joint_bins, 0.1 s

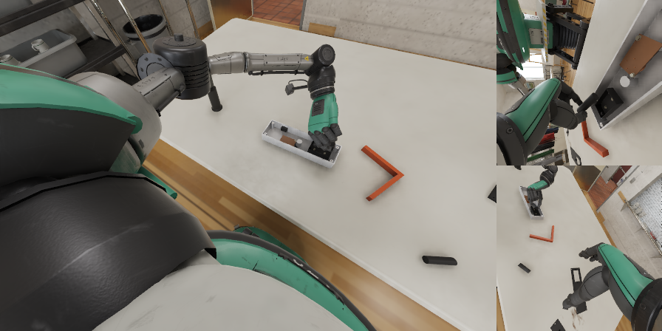R joints 21 66 30 109 95 -103 -22, 404 -408 317, 0 0 -100, 76 65 0, 96, tips 15 -12 123, 21 102 125, 4 106 125, -13 106 121, -28 104 102. L joints 84 32 -91 71 -47 86 22, 478 41 77, 5 -66 -75, 100 7 1, 4, tips 15 -33 124, 16 -60 124, 6 -45 63, -10 -43 56, -22 -42 51. Torso joints 221. Base. Head 35 54. Camera 122 42 493, 35 34 -87, 57 -82 -9

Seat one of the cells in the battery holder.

128 128 128 128 128 128 128 255 128 128 128 128 128 128 128 128 128 128 128 128 128 128 128 128 128 128 128 128 128 128 0 128 128 128 128 128 128 128 128 128 128 128 128 128 128 128 128 128 128 128 128 128
